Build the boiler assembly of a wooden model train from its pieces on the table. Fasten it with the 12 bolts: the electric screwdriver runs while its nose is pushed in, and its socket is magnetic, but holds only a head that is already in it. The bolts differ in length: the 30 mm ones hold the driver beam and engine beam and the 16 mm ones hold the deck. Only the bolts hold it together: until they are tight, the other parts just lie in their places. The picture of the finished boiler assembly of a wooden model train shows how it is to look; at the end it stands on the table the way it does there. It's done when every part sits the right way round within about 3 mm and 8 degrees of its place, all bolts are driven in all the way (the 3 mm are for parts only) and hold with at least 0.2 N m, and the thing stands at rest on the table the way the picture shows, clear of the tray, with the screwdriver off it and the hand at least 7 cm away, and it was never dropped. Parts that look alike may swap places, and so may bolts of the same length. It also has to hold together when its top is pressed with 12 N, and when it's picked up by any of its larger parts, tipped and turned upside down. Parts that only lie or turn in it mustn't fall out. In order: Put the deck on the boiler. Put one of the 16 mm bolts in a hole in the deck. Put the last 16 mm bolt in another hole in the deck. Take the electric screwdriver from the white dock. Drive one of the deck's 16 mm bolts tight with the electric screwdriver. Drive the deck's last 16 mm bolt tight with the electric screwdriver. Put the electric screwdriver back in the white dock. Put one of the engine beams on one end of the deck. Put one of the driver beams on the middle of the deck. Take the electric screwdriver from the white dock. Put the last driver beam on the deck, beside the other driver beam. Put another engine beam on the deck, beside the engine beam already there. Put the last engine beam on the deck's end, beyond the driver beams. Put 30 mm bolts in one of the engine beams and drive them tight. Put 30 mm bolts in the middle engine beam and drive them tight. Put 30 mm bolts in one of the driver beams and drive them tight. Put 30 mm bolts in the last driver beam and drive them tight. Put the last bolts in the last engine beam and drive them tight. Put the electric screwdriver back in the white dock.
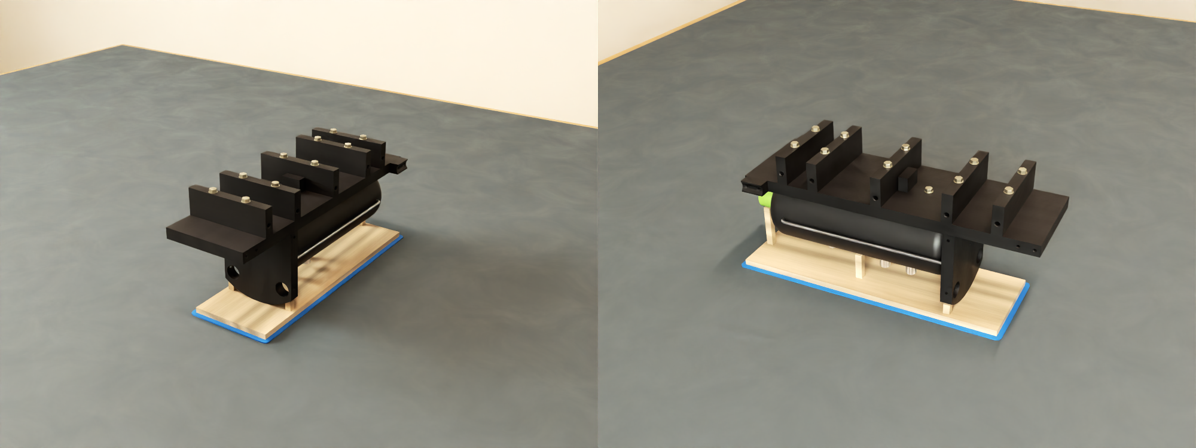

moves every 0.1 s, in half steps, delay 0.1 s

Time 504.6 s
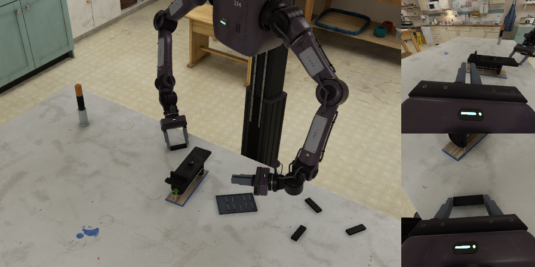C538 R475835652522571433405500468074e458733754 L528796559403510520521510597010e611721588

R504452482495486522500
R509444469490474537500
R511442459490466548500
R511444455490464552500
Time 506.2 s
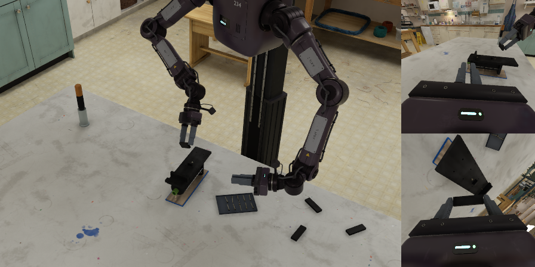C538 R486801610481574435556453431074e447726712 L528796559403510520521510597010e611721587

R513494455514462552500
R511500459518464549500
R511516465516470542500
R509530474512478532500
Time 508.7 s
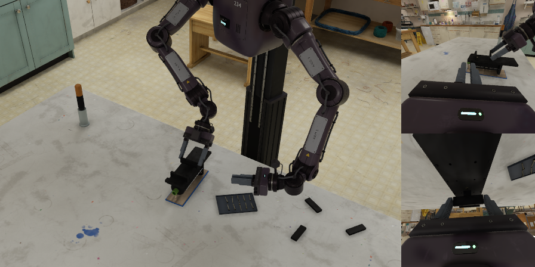C538 R489811597467571438589502455074e457724689 L528796559403510520521510597010e612720587

hold
R501500503
R501500503
hold
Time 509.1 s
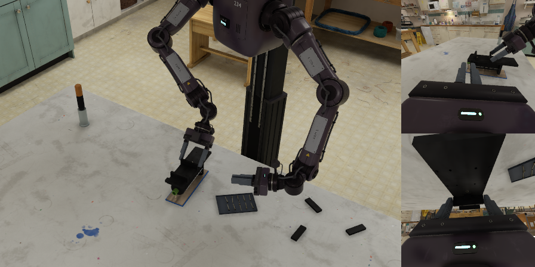C538 R489813597467571438589502455074e457724689 L528796559403510520521510597010e612720587

hold
R499498502
hold
hold
R502500501
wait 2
R501500503
R501500503500498500500
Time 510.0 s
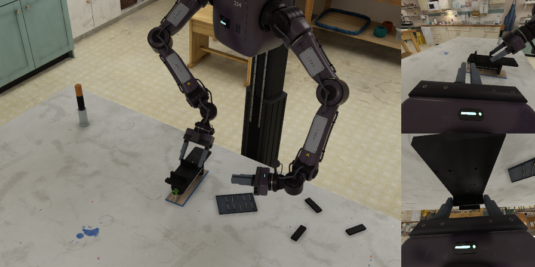C538 R489813597467571438589502455074e457724689 L528796559403510520521510597010e612720587

R501502503500500500500
R501502503500502500500
hold
hold
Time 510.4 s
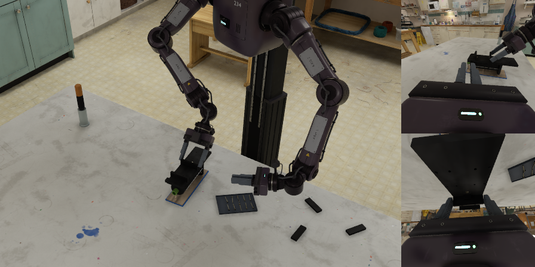C538 R489813597467571438589502455074e457724689 L528796559403510520521510597010e612720587

R501502503502498501500
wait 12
R501502503500500500514
R501502503500500500511
hold
hold
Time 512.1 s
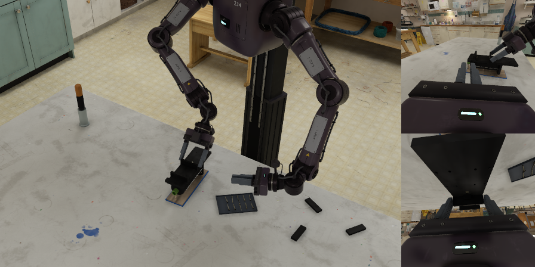C538 R489813597467571437589501455079e457724689 L528796559403510520521510597010e612720587

hold
hold
hold
hold
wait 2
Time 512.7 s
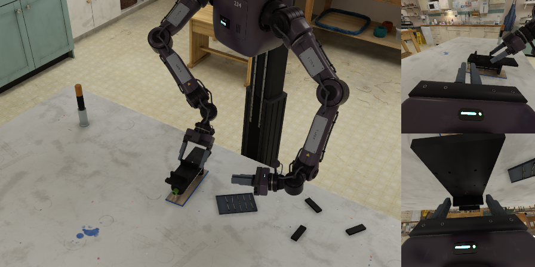C538 R489813597467571438589502455085e457724689 L528796559403510520521510597010e612720587

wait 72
R500488504
R503470508
R494460519498506495500
R477462533493518486500
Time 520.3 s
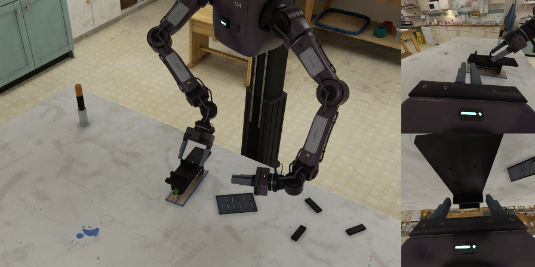C538 R490809598468571438589501455085e454723691 L528796559403510520521510597010e612720587

R454470550487532479500
R436482561482544470500
R426490568478550466500
R425494570476552465500
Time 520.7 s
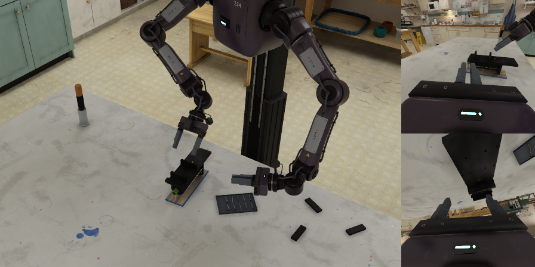C538 R478804609464571440572480434085e446722707 L528796559403510520521510597010e612720587

R428494569476552465503
R426492568476552465500
R425490570475550467500
R425492572475550467495
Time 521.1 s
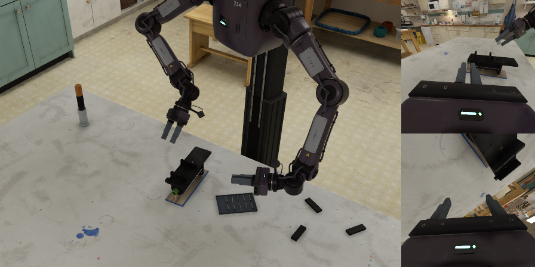C538 R462802624460571442532451419088e442721727 L528796559403510520521510597010e612721588

R425494572472552468493
R423494571472552468500
R425492570472550468490
R425492570472550468500
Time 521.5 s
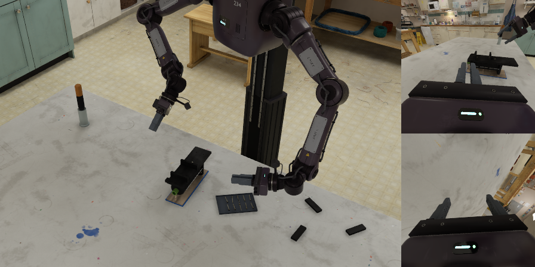C538 R445801639455569444486433427078e443719747 L528796559403510520521510597010e611721588

R425492572470552469500
R424492574470552469500
R426492574470550469495
R427492573467550470500e509462550
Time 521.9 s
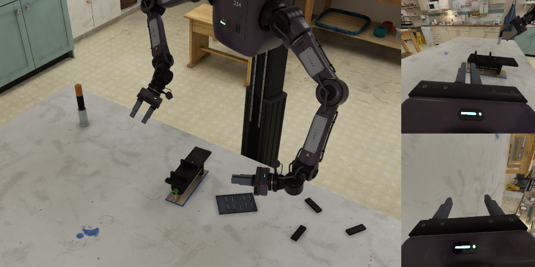C538 R428799655450569447446428457073e446712762 L528796559403510520521510597010e611721588

R427492573466550472500
R425492572466550472500
R425494572465550469500
R425494570465550471500
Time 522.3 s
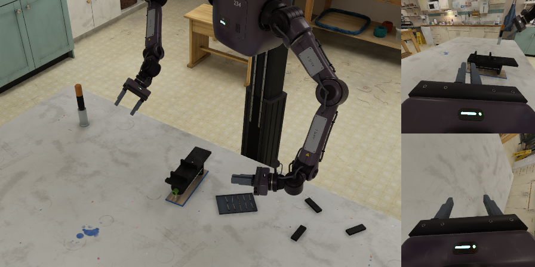C538 R411797671445567450422437501073e448705771 L528796559403510520521510597010e611721588

R427494571466550474503
R427492571464550473500
R425490570464548473500
R425492572463548475500
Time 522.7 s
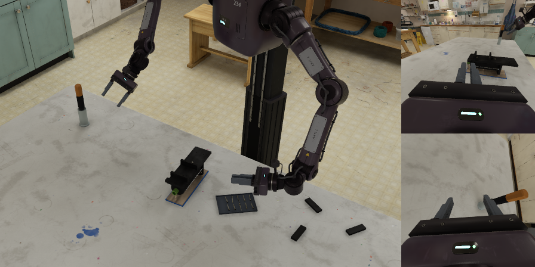C538 R395796686441566453420461546073e450699776 L528796559403510520521510597010e611721588

R428492569462546477503
R434492565464544478495
R446492553471536481500
R464494537480524487500
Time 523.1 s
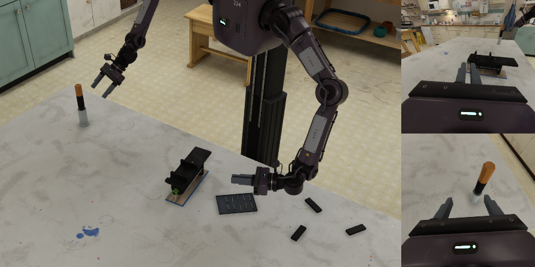C538 R379795700437564456437491577076e452696778 L528796559403510520521510597010e611721588

R480496520490514493505
R494498508496506498500
hold
hold
